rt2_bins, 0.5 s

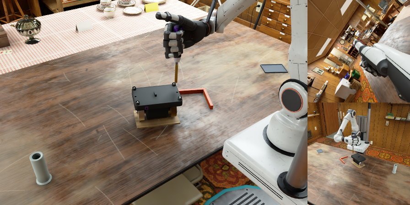R 397 218 344, -74 67 0, 67 74 -3, 0, tips 93 134 113, 32 63 100, 7 62 99, -17 57 95, -41 65 96. Camera -271 785 766, 66 -46 -60, -58 -82 0

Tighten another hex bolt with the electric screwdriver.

0 75 139 128 130 129 163 255 128 128 128 128 128 128 128 128 128 128 128 128 128 128 128
